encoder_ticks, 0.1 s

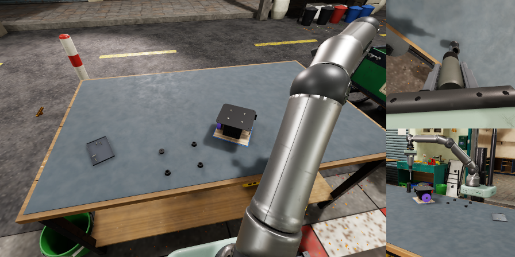R joints 32 43 -28 53 19 88 80, 489 -451 288, 0 1 -100, 72 -70 0, 36. Torso joints 440. Base. Camera 12 135 694, 69 -13 -71, -18 -98 0
2414,2532,1727,2653,2263,3054,2955,36,440,0,0,2048

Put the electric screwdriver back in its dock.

2450,2568,1730,2604,2272,3065,2944,0,441,0,0,2048
